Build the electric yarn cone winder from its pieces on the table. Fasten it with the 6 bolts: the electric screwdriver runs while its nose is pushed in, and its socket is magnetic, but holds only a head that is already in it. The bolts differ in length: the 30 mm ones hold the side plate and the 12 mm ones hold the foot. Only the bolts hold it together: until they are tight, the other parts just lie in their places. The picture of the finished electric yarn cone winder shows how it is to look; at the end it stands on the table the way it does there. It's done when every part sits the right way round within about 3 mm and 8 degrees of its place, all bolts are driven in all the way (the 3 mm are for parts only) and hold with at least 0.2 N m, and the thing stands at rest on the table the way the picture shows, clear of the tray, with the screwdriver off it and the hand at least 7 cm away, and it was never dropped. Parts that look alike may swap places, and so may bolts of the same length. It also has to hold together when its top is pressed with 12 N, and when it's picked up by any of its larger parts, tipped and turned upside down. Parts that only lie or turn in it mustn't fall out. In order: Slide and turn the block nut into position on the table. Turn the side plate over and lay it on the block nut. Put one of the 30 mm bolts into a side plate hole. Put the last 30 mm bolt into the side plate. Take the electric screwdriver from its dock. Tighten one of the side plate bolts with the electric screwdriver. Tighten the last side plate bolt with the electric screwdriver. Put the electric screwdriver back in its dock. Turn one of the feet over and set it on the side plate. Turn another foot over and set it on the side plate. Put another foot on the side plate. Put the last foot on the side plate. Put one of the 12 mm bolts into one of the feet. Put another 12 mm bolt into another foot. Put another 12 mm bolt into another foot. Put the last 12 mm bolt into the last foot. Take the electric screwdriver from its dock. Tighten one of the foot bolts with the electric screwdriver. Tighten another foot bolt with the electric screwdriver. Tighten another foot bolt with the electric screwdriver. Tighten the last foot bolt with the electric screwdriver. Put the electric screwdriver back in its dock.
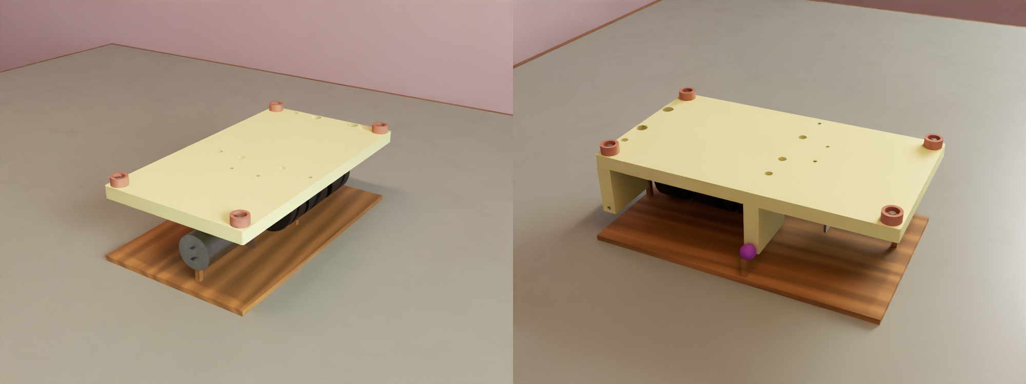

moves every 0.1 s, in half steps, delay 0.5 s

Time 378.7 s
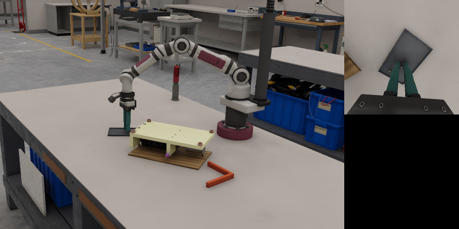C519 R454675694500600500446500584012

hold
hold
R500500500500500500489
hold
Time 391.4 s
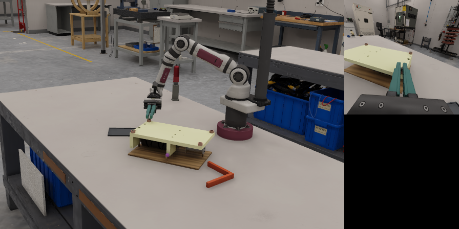C519 R480648668492517402400502509005

hold
hold
hold
R500500500500500500514
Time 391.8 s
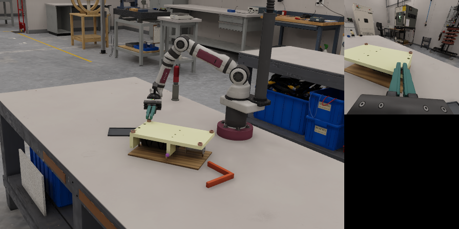C519 R480649668492517402400502509005

R500500500500500500503
hold
hold
R500500500500500500511
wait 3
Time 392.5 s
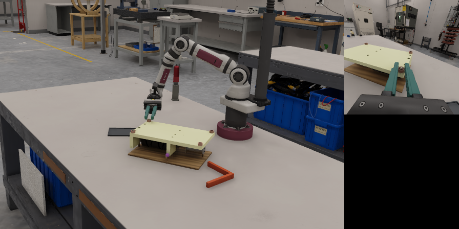C519 R480649668492517402400502509007

hold
hold
hold
hold
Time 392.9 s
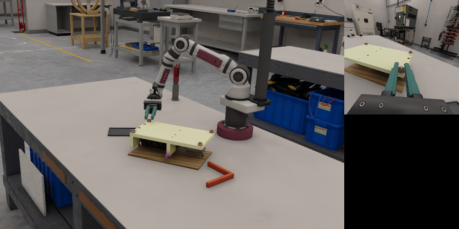C519 R480649668492517402400502509018

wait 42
R500496500
R500486500500498500500
R500474502502494502500
R499468504503490507500
R497468506504484511500
R497476506506476513500
R499482508507472518493
R499488508507468519500
